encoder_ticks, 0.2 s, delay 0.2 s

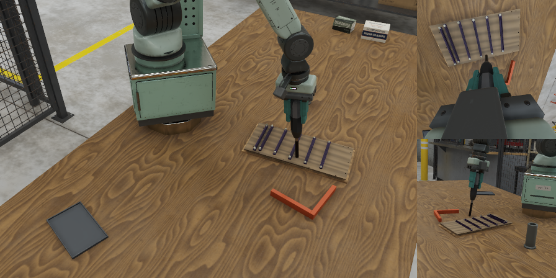R joints -17 38 34 119 -41 24 -60, 307 297 176, 6 16 -99, 61 77 16, 30. Camera 1068 -147 809, -74 19 -65, 24 97 1
1850,2481,2438,3404,1577,2325,1361,30

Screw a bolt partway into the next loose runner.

1819,2503,2448,3343,1606,2442,1355,0
